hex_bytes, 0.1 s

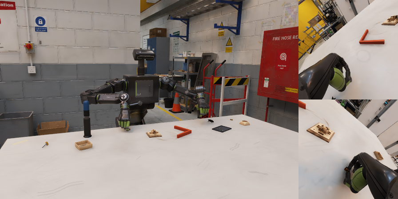R -136 472 1347, 1 100 -6, 7 -6 -100, 0, tips 18 36 105, 18 58 107, 7 43 68, -10 40 61, -21 40 55. L 360 418 1489, -8 99 -14, -10 13 99, 0, tips 18 -43 106, 19 -52 107, 6 -45 62, -10 -43 56, -22 -42 51. Base. Camera 468, 0 19 98, 100 -1 0

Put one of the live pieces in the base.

7FC801807800800800FFF8008118018057ED802800800800800800800800800800800800800800800800FFF800800800800800800800800800800800800800800800800800800
